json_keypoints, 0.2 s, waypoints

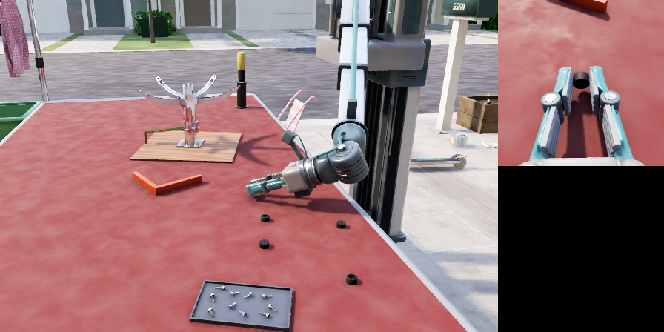R 582 717 29, 79 -47 -39, -51 -86 0, 18. Base. Camera 786 1658 456, -18 -91 -36, -98 20 0
{"arm": {"points": [487.2, 773.3, 75.5, 592.0, 732.9, 29.2, 572.7, 700.5, 29.1]}, "base": [0.0, 0.0, 0.000]}

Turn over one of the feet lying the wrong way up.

{"arm": {"points": [488.4, 774.4, 69.8, 592.5, 732.0, 24.5, 575.5, 703.4, 24.5]}, "base": [-0.2, -0.6, 0.000]}
